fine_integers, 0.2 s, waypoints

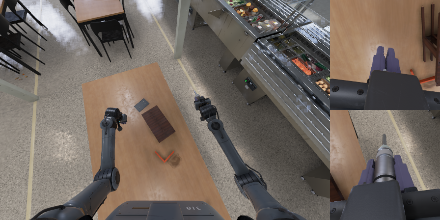R 585 -243 429, 75 -4 -66, 14 -97 22, 34. L 456 328 272, 0 1 -100, 14 -99 0, 6. Base. Head 0 68. Camera 217 0 1128, 37 0 -93, 0 -100 0
58513,-24251,42878,27209,3276,12118,3401,45601,32810,27216,-31281,-2267,-67,635,0,0,0,11,11864

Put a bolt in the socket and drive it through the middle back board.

58571,-24228,42953,27183,3261,12149,0,45654,32806,27223,-31289,-2268,-60,817,3250,3854,-996,9,11862
